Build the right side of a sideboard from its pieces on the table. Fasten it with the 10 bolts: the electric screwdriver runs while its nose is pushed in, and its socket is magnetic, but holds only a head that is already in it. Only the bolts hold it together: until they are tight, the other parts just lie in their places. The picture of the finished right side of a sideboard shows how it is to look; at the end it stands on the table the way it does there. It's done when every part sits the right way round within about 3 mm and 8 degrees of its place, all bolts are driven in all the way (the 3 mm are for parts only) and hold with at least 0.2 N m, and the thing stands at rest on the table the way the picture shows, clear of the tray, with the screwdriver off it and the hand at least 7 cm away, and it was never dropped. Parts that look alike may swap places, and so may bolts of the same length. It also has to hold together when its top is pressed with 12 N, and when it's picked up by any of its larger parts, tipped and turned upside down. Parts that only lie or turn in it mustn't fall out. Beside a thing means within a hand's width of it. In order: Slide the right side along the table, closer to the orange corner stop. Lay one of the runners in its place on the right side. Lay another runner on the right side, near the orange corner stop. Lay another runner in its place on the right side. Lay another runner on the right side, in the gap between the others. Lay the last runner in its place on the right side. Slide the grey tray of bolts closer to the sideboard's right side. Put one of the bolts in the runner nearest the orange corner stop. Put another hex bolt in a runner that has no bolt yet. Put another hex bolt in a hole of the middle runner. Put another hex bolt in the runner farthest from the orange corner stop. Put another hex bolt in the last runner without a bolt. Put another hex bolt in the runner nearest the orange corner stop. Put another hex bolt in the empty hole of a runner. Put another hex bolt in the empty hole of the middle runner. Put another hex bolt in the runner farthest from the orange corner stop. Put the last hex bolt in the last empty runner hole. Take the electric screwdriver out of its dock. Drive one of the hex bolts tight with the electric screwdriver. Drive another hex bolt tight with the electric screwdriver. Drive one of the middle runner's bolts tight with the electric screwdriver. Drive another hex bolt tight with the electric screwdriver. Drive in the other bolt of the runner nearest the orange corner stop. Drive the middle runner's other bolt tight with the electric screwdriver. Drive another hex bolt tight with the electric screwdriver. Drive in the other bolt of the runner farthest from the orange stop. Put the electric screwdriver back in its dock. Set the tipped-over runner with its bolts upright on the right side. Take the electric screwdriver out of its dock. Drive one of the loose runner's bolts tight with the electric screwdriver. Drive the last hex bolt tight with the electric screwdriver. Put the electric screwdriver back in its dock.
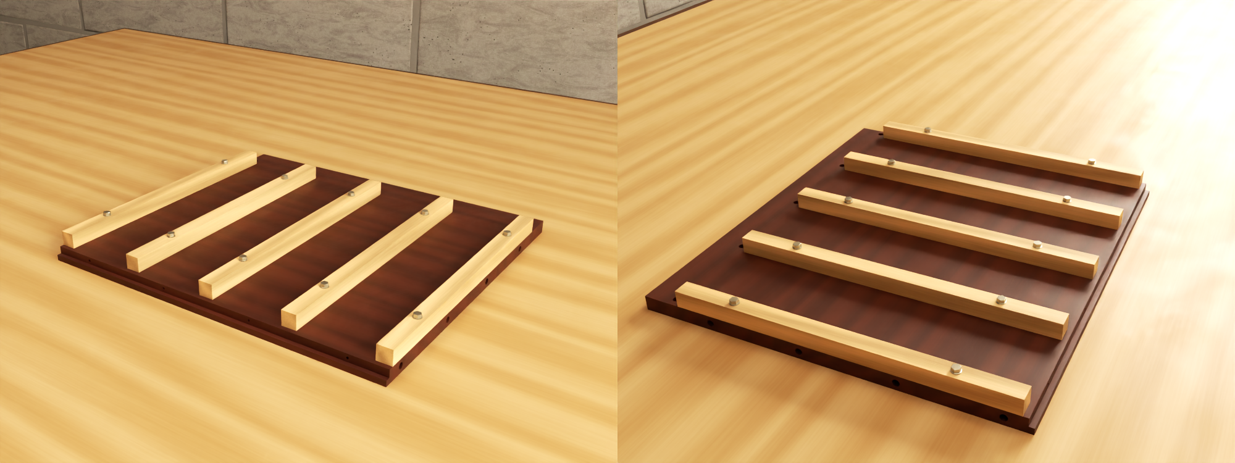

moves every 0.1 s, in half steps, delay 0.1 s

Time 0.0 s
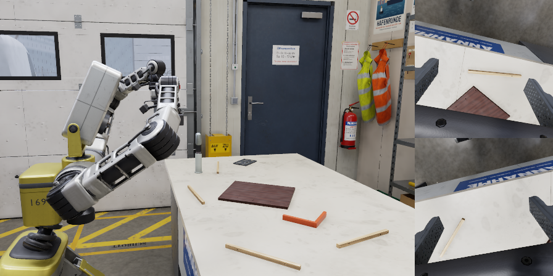C511 R473566523500600500478500598110e474544459 L450549592500600500478500598110e392528618

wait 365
R500496500 L500496500
R500482500e500482500 L500482500e500482500
R500466500e500464500 L500466500e499464502
R500460500e501458498 L500460500e499458502
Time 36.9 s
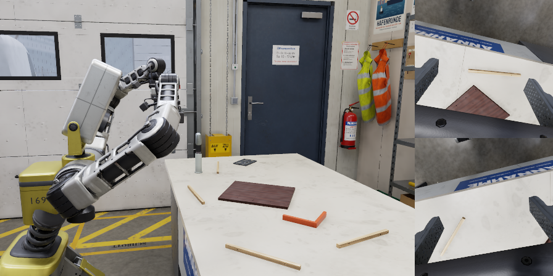C511 R473564523500600500478500598110e474542459 L450547592500600500478500598110e392526618

R500466500e501464498 L500466500e499464502
R500478500 L500478500
hold
hold
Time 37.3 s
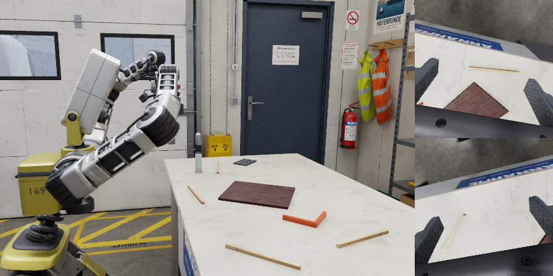C511 R473556523500600500478500598110e474535459 L450540592500600500478500598110e392519618

hold
hold
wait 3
L499500502 B501500503
R501500506500498500500 L495500503500498500500 B502500509
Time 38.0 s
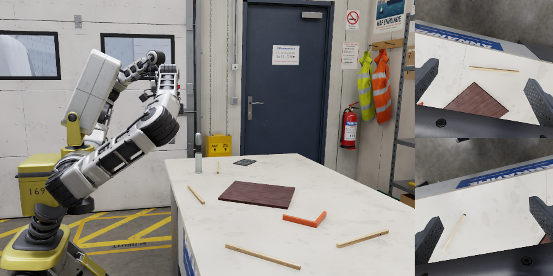C511 R473556523500600500478500598110e474535459 L450540592500600500478500598110e392519618

R498500512500496500500 L491502508500496500500 B503500517
R497500516500496500500 L486500511500494500500e482498503 B504500523
R496500517500494500500 L483500512500494500500 B506500529
R497502516500494500500 L484500510500496500500e479498501 B507500536
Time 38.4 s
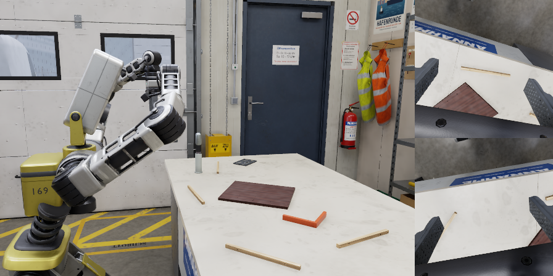C511 R473556531500600500470500595110e478534466 L445540598500600500469500595110e386519619

R497502516500494500500 L486500511500496500500 B509500542
R495500516500494500500 L482498509500494500500e478498495 B510501547
R495500516 L482500509500494500500 B510501552
R494500513500496500500 L484500507500496500500e482500493 B511501557
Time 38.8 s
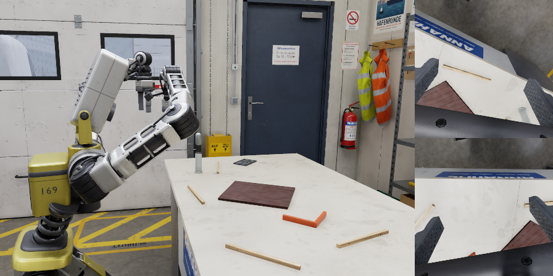C511 R472556547500600500453500588110e486534482 L433540608500600500453500588110e372519618

R494500511500494500500 L485500506500496500500 B512500562
R495500509 L487500503500496500500e486498491 B513501567
R494500511500496500500 L486500504500496500500 B514501570
R492500509500496500500 L486500501500496500500 B515501573
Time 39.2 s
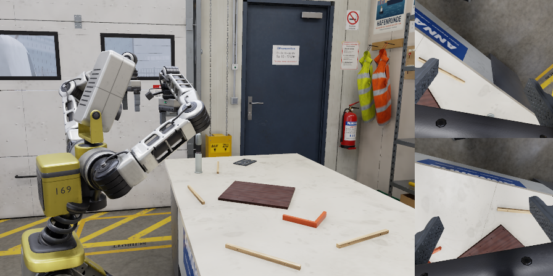C511 R468556567500600500434500575110e494534505 L415540617500600500434501575110e354519613

R495500506500496500500 L489500501500496500500e491498492 B515501576
R495500506 L492500501 B516501579
R493500505501498498500 L490500500500498500500 B516501580
R496500505 L493500499 B516501581
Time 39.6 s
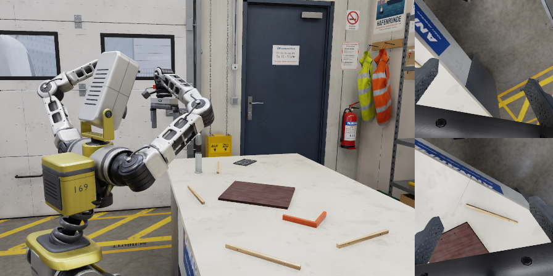C511 R457556588500600500417500555110e498534534 L394540623501600500417501556110e336519603

R497500503500498500500 L496498499500498503500e499496492 B516501582
R497500500 L496498499 B517501583
L498500499500498500500 B517501582
R499500502 B516502581
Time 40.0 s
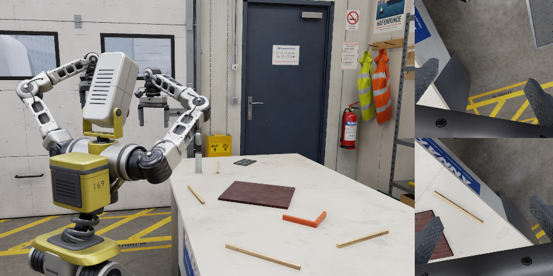C511 R442556606500600500405500531110e495534565 L372540623500600500405500531110e321519588

R500500500 L502500501 B516502579
R501500498 L503500503500502500500 B515501578
R506500499500502500500 L506500502 B515501575
R507498498 L506498502500502500500 B514501572
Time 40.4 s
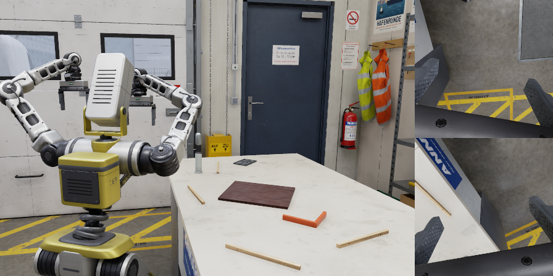C511 R425556619500600500400500507110e486534592 L352540618500600500400500507110e311519572

R507500498500502500500 L506500505500504500500 B514501568
R508500499500504500500 L508500506e500502513 B513500564
R510500500500504500500 L509500508500502500500 B512500560
R511500499500504500500 L508500509500504500500 B511501555
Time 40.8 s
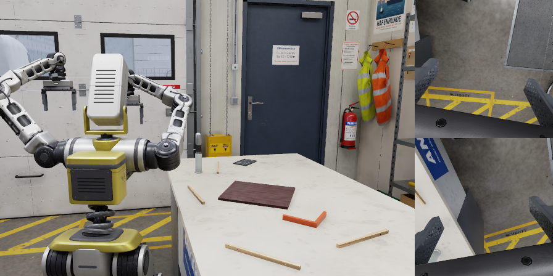C511 R411556626500600500400500491110e474534613 L340540613500600500400500491110e307519558

R511500499500504500500 L508500509e500500516 B510501550
R512500502500504500500 L508500512500504500500 B509500545
R513500503500504500500 L510500513500506500500e500502518 B507500539
R516500503500506500500 L513498513 B506500532
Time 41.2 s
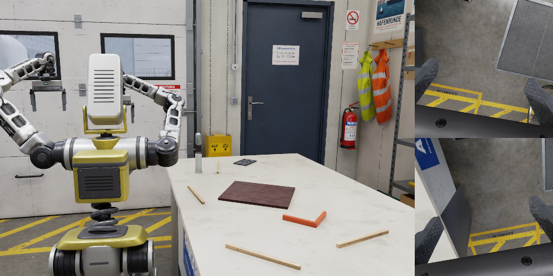C511 R399556630500600500403500477110e464534627 L330540607501600500403501477110e305519549

R516500500500506500500 L511500514500504500500e499500520 B505500526
R517500501500506500500 L513500516500506500500 B504500520
R516500503 L510500516500506500500e498502522 B503500513
R516500503500504500500 L511500514500506500500 B502500507
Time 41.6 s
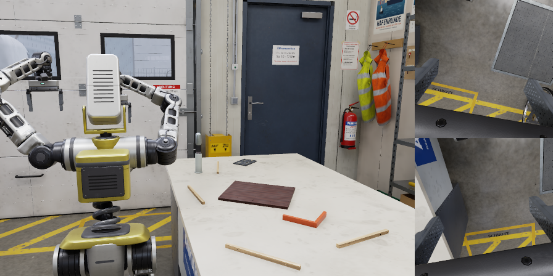C511 R395556632500600500403500474110e460534634 L328540606501600500404500474110e304519547

R516500503499506502500 L510500516500506500500 B505500502
R514500501500506500500 L511500514 B515500500
R509500505500504500500 L508502512500504500500e500500513 B529500500
R505502507 L502502510 B543500500
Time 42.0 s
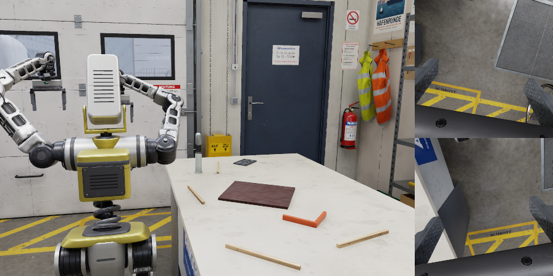C511 R397556634500600500403500477110e461535638 L329540611500600500403500476110e305518552

B553500500
B557500500
B557500500
B553500500
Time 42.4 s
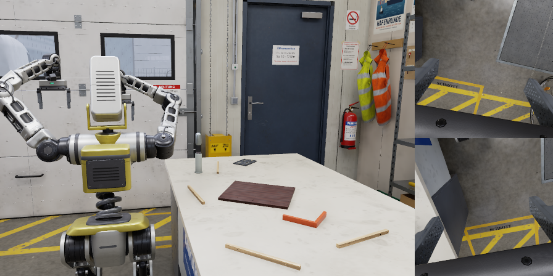C511 R392556660500600500403500477110e457535659 L324540637500600500403500478110e299518575

B544500500
B533500500
B519500500
hold
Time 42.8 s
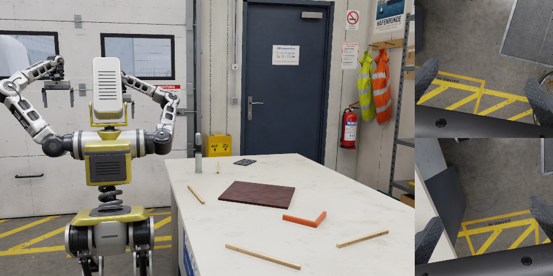C511 R388557678500600500403500477110e452535679 L319540655501600500403500478110e295518595

hold
hold
hold
hold
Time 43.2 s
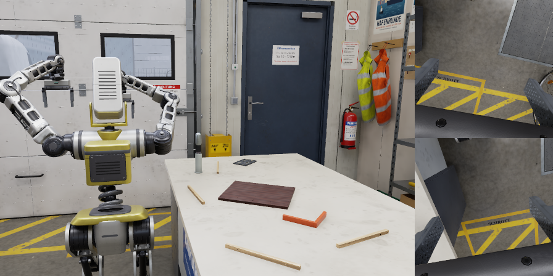C511 R388556677500600500403500477110e452535680 L319540654500600500403500478110e294518596

hold
hold
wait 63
R499498502499502502500 L497502500500498500500
R497496503498504506500e511494496 L493506502501492498500
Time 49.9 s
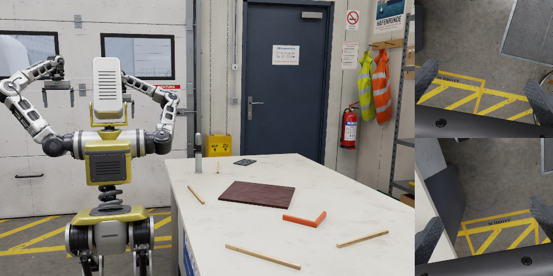C511 R388556678500600500403500477110e452535680 L319540655500600500403500477110e294518596

R496490505494506513500e522490492 L488512506504486495500
R493484505492510519500e532488490 L482518509505480494495
R492480509491514524500e537486486 L476524511503472493500
R491476511490516528497e541490487 L470528512505468491500
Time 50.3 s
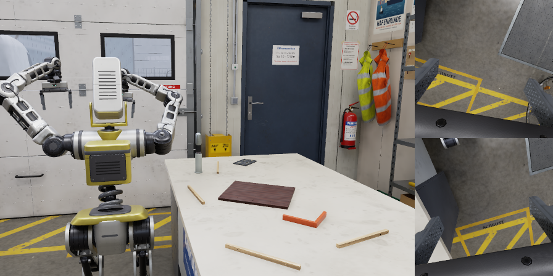C511 R387554679488599496402488484110e456533679 L316543656504600503406505465105e292520595

R493470512489516530500 L469530513506466489500
R494468513488516531500 L469532513504466488500
R495468516488518531500 L470534512504466488500
R495466516489518530500 L471534510504466488496
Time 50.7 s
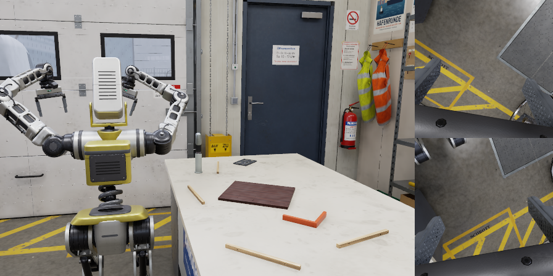C511 R385548681468594491406467496107e465533677 L310549659510599507418512445105e287525592

R497462516489518530500 L471534510504466488500
R499460517488516531500 L471536510503466487500
R500458518488516531500 L474538510503466487500
R500458518488518531500e532510495 L475538508503466487500
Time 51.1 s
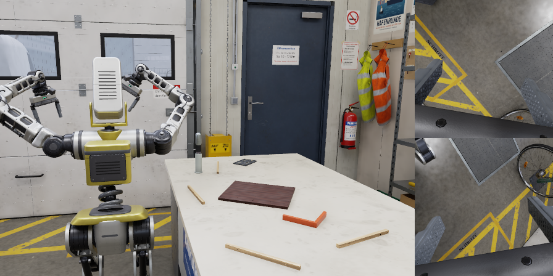C511 R385539686443581489418444514107e471537678 L303558661518597514439522424101e282532588

R503456518487518528500 L478538508501468486500
R506452521487516528500 L480538509500468484496
R510450523488516531500 L480538509501468483500
R512448523488516531500 L482538509501468483500
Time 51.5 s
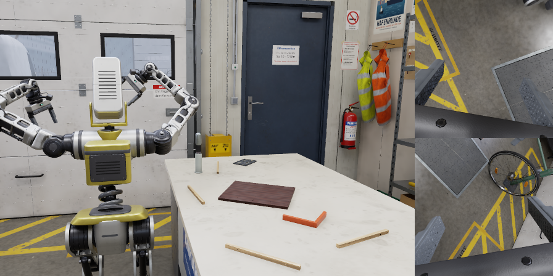C511 R386530689427567490433431529107e478540677 L299566663524595520461528412097e277539585

R514448521488516531500 L485538509501468483500
R515448523486516530500 L487538510501468483497
R516448521486516530500 L490538510500470482500
R518446522488516531500 L491538508498470480500
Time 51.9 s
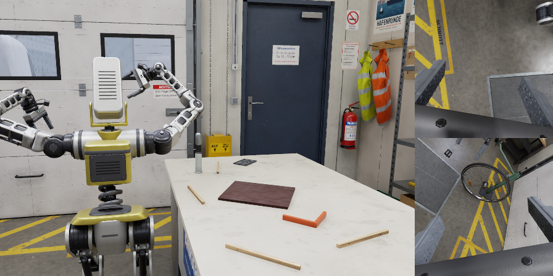C511 R389516695410544495459421545107e484543676 L295575666532591528491532406094e273548582

R521446522488514531500 L492538509498470480500
R524444522485514531500e523508490 L497536510498470480497
R525442523485514531500 L500536510496470479500
R529442521488512531500 L501534511498472477500
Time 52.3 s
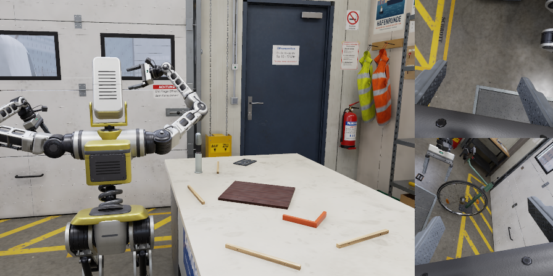C511 R394504700402521502484419557107e489546674 L294584668538586534518530406091e271558581

R529444521488512531500 L503534513498472477500
R532442518486512533500 L504532514496472476496
R536442516486510533500 L507530513496474476500
R537444517486508533500 L509530515496474476500
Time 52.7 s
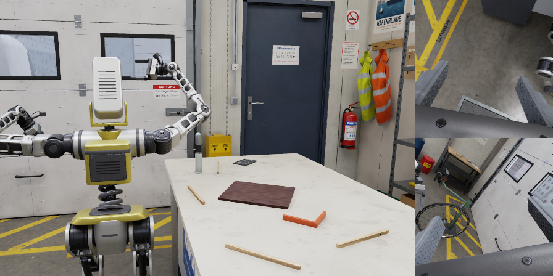C511 R401491704401497510509425565107e493548673 L294591671545579541543521412087e269570580

R539442516487508536500 L510526516496474476500
R540442514487508536500 L512524517496476473496
R542444511488506534500 L516522518494476472500
R544444510488504534500e513504490 L516522521493476474500e503522497
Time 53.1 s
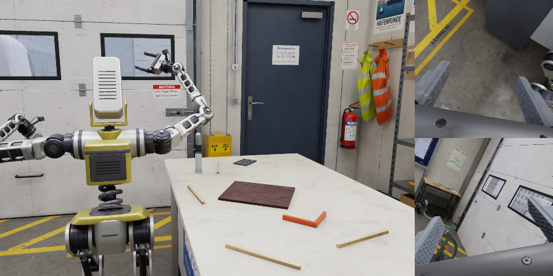C511 R410478707405473518531437571107e496551671 L297597674552571548562508422083e269582581

R545446508488502534500 L516520521493478474500
R546446507488502534500 L518518522494478472496
R547448505489500535500 L521518525494478472500
R548448501491498536500 L524514525493480471500
